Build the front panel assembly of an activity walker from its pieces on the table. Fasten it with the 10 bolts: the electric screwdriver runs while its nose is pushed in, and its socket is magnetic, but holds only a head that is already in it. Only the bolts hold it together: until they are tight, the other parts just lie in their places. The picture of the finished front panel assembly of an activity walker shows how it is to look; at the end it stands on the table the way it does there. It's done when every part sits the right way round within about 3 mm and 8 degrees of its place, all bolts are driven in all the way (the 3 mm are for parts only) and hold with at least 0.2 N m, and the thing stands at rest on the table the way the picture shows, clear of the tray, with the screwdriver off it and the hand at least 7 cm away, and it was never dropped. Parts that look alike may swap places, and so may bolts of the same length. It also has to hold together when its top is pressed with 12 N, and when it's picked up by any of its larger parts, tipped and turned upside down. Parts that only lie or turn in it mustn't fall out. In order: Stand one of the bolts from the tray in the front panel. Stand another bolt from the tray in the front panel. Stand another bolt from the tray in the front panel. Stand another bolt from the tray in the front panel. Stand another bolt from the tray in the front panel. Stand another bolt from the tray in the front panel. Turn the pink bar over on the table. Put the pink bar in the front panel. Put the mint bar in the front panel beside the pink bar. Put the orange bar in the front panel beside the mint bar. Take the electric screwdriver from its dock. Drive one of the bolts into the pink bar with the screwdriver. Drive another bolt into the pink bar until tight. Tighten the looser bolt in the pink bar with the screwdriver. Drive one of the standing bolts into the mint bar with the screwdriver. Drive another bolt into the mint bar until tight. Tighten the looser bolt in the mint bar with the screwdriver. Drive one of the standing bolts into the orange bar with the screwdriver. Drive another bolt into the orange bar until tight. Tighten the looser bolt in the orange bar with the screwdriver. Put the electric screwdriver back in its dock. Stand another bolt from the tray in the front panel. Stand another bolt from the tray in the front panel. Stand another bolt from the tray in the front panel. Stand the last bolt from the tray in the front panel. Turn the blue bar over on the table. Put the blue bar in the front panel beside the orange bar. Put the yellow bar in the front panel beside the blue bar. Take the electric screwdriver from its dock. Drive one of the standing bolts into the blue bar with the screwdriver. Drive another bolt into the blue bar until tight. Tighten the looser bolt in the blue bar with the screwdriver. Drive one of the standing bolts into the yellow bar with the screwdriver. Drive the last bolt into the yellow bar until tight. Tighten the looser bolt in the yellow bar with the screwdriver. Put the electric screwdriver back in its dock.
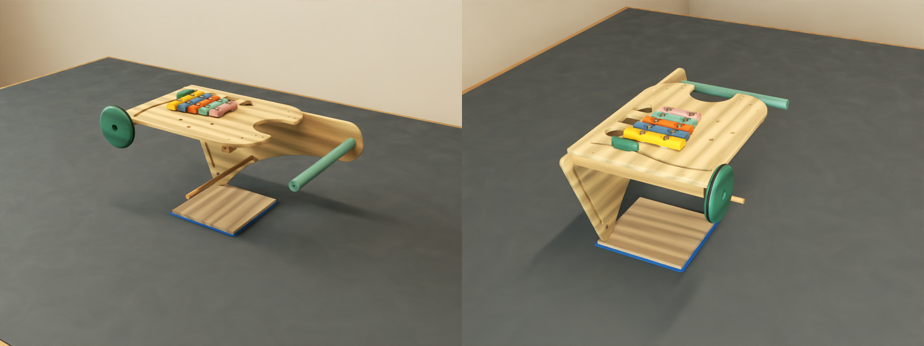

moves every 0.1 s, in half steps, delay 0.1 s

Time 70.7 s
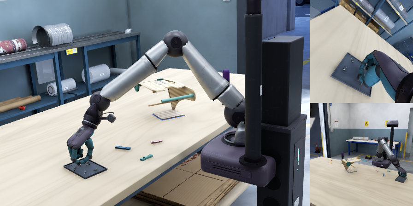C516 R431649578501600500427501432000t518539606i519552608m507543569r490541562l479540556e523550615

Rt501508496i501492495m500501499r500500499
Rt501509495i499492494
Ri497492494r499500499l500501499
Rt502510494m500500499r499500499
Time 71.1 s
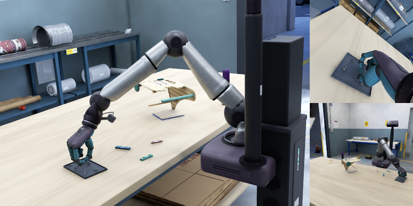C516 R431649578501600500427501432000t517540606i523551608m507544568r490541561l479540555e523550615

Rt503510494i502490493
Rt503511494i502489493m500500498r500501499l500500499
Rt503512493i502489492r500501499
Rr500501498
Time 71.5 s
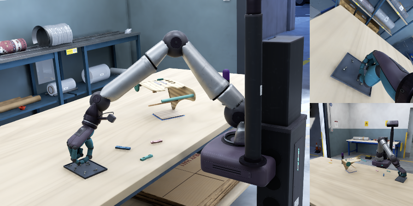C516 R431649578501600500427501432000t518539606i519552608m507544567r490542560l478541554e523550615

Rt502513492i503488491m500500499l501500499
Ri503487491
Rt502514491i503487490r500500499
Ri503486490m500500499l500501499
Rt502515490i503486489r500500499
Rt502516490i503485489m500501499
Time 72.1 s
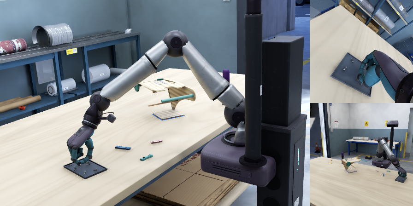C516 R431649578501600500427501432000t518539606i519552608m507544565r490542558l478541552e523550615

Ri503485488m500501499r500501499l500500499
hold
Rm500500499r500501499
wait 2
R507486510501504502500
R512466526501508502500
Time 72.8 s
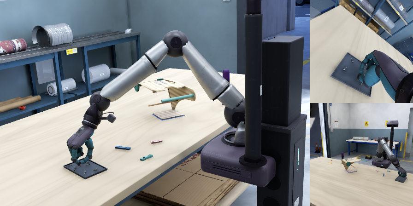C516 R431649578501600500427501432000t518540606i519552608m507545563r490543556l478541551e523550615

R521442551502518503500
R530430574505528504500
R536422591508538504500
R540424601509542506500
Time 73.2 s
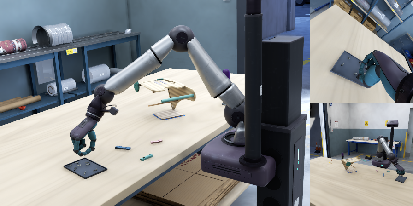C516 R434639587499600502420500441000t518540606i519552608m507545563r490543556l478541551e534542614

R543424601511542505500
R541424602511542505500
R539422603509542503500
R539422603511544502500
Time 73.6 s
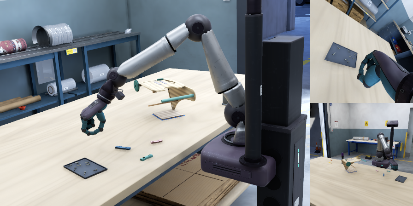C516 R440628603497600507408500460000t518540606i519552608m507545563r490543556l478541551e545536610

R541424602511544502500
R544424603511542502500
R547424603513542501500
R547422603512542500500
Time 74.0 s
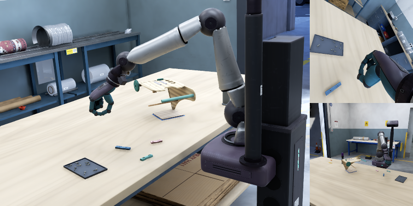C516 R447615621498599514401500485000t518540606i519552608m507545563r490543556l478541551e556532605

R547422601512544500500
R546420602512544500500
R547422603511544498500
R546430606512542497500
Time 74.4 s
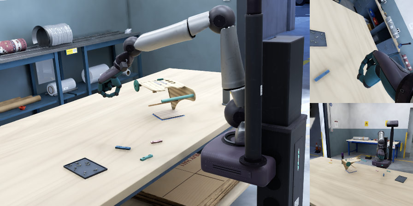C516 R455602639503598520401500511000t518540606i519552608m507545563r490543556l478541551e564530602

R547444611512542497500
R548458617512542497500
R550478623511544495500i503484488
R551498625510544493500
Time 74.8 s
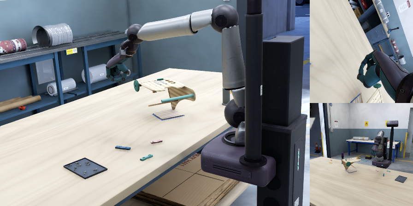C516 R463592658510596525407501536000t518540606i519552608m507545563r490543556l478541551e565530602

R550514623508544494500
R552524619508542494500
R552526619510542493500
R551528617510542493500
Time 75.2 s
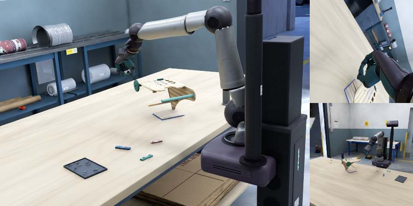C516 R473593682521594526421501561000t518539606i519551608m507545563r490543556l478541551e558531605

R551530617509542492500e435520521
R551530617509542492500t501516490
R550530616509542492500
R550528616509544492500i503484487
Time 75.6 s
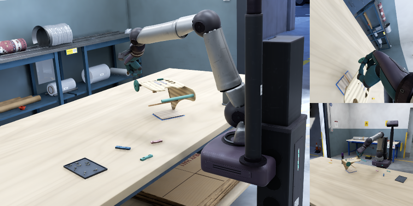C516 R480598700531592524436501577000t518540606i519551608m507545563r490543556l478541551e549534608

R550528616506542491500
R550526616506542491500
R547526608503538491500
R541524595504534492500
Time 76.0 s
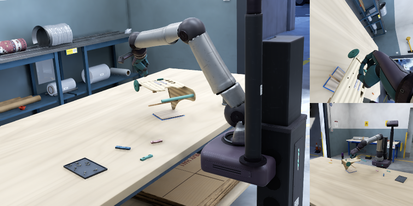C516 R490603722543589517461501592000t518540607i520551608m507545563r490543556l478541551e534543620

R532526577503528493500
R522526555504520495500
R514522536502512496500
R508514519
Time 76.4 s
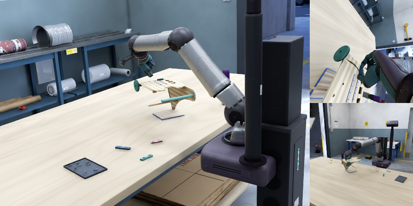C516 R495607734548587511476501597000t518540607i520551608m507545563r490543556l478541551e528550627

hold
hold
hold
hold
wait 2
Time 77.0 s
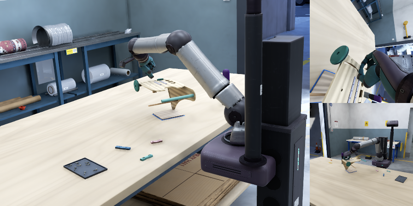C516 R496609736549587511478501597000t518540607i520551608m507545563r490543556l478541551e527552629

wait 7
R502502499
R502508499
R501512497
R501512497
R501510497
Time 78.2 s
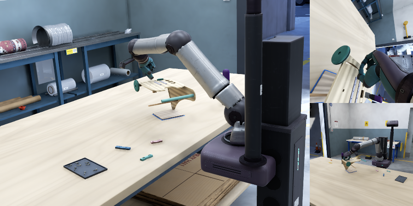C516 R496611736549587511478501597000t518540607i520551608m507545563r490543556l478541551e527552629

R502508499
hold
hold
hold
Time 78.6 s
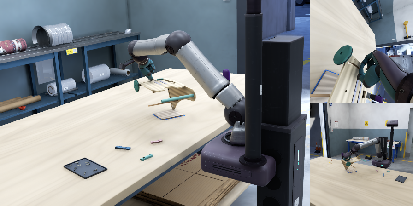C516 R496612736549587511478501597000t518540607i520551608m507545563r490543556l478541551e526552629

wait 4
Rt500508496i501491494
Rt501500500i500499500
Rt500498500i500502500
Rt500496500i499504500
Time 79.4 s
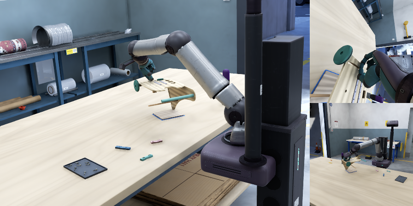C516 R496612736549587511478501597000t518539607i520551608m507545563r490543556l478541551e526552629

hold
Rt500499500i499504500m500499504r500500503l501498502
Rt500501500m500500506r500498506l501498506
Rt499501500m500500506r500499503l500500504
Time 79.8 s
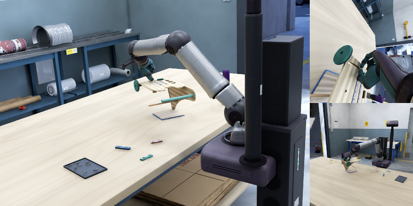C516 R496612736549587511478501597000t518536607i519556608m507544566r490543559l479540553e526552629

Rm500500506r500498505l500499503
Rm500499505r500498504l500500502
Rt500497500i499503500
Rm500500502r500500502l500500502
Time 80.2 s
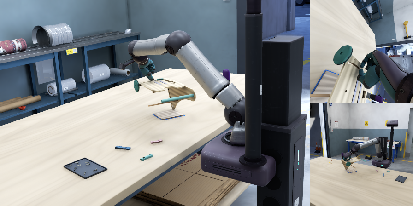C516 R496612736549587511478501597000t517537607i519557608m507544573r490540564l478539557e526552629

Rr500500502
Rr500500501l500500502
R502494499l501500501
R503488501l501500501
R506482501498502508500
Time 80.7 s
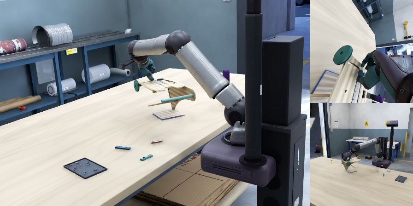C516 R496612736549587511478501597003t517534607i518560608m507544574r490540566l479539559e526552629

R513482501495502522500
R517484501492500534500
R520484501489500541500
R520484501490500543500
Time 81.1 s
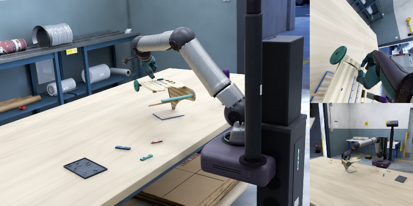C516 R497609736537592508478501598003t517534607i518560608m507544574r490540566l479539559e530549629

R520486501490500543500
R520486501490500543500
R520486501491500542500
R516486502493500533500
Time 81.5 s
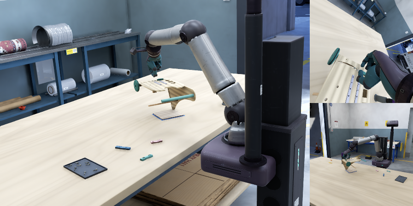C516 R499607736513599502478501598003t517534607i518560608m507544574r490540566l479539559e541543630

R509492499495500522500
R506496498498500511500
hold
hold
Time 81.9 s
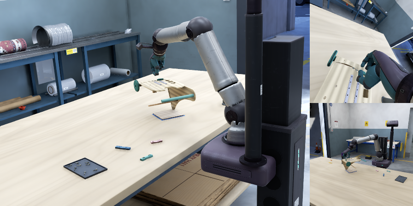C516 R500606736500600499478501597003t517534607i518560608m507544574r490540566l479539559e547541631

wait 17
R499498496
R493490478500498500500
R483482456500494500500
R472482425498490501500
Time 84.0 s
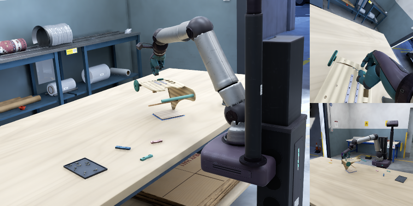C516 R500606735500600499478501597003t517534607i518560608m507544574r490540566l479539559e547540630

R464488402500486500500
R457496384500484500500
R456498376500482500500
R458498374498482501500
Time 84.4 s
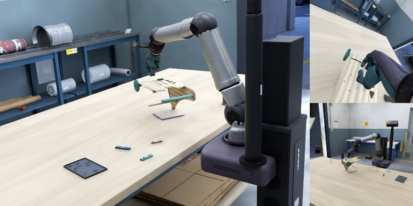C516 R494604720500600499471501596003t517534607i518560608m507544574r490540566l479539559e551536620

R458498374498482501500
R456498376500482500500
R452498373500482500500
R452498373499482498500
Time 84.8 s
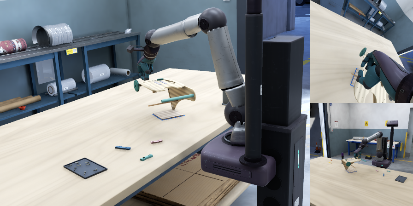C516 R486604699500600499461501592003t517534607i518560608m507544574r490540566l479539559e557532610

R452498373499482498500
R453498375499480498500
R453498375498480501500
R456502378498482501500
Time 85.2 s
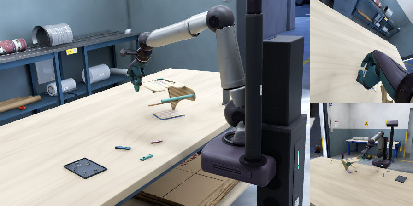C516 R477604677501600499451501587003t517534607i518560608m507544574r490540566l479539559e563530604

R457508380498482501500
R457518380500482500500
R458526379500482500500
R457536380500482500500
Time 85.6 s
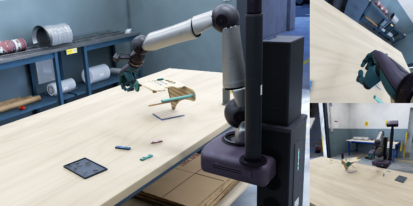C516 R468606653501600499440501580003t517534607i518560608m507544574r490540566l479539559e566529601

R456540383498482501500
R456548386498482501500
R457550387500482500500
R460554388500482500500
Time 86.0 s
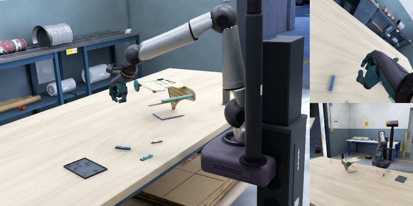C516 R461612635500600499433501574003t517534607i518560608m507544574r490540566l479539559e564530600

R460552385500480500500
R462552384498480501500
R462550384498482501500
R462550384498482501500
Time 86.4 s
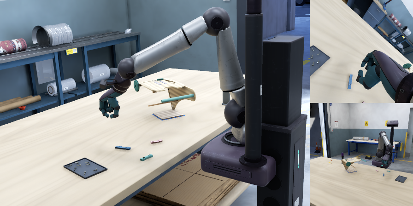C516 R453621616501600500425501566003t517534607i518560608m507544574r490540566l479539559e556531597

R463550386500482500500
R461550387500482500500
R461552387500482500500
R460552388498482501500
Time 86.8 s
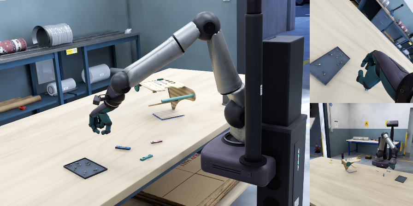C516 R446630596501600500418501558003t517534607i518560608m507544574r490540566l479539559e547534592

R462552388498482501500
R467550402498484501500
R473550419500486500500
R482548447501490502500
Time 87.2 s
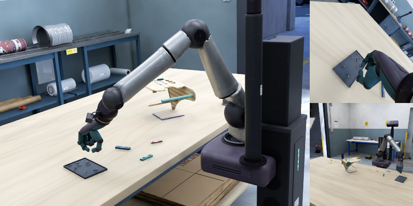C516 R438641575501600499412502548003t517534607i518560608m507544574r490540566l479539559e535541584

R492544469499492503500
R498530487
R501518497
R502506499500500500500
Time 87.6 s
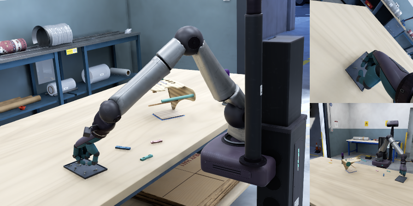C516 R436648569501600499410501544003t517534607i518560608m507544574r490540566l479539559e532544581

hold
hold
hold
hold
hold
